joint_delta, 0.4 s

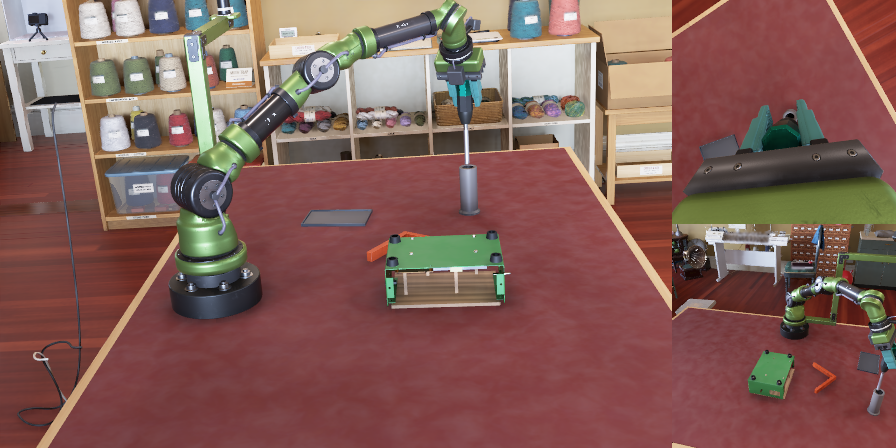R joints -40 53 -20 32 -119 -88 -17, 502 422 257, 16 47 -87, 95 -33 0, 36. Camera 380 -1506 680, -9 94 -34, 99 7 -8

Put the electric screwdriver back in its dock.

R469500478620488627401490
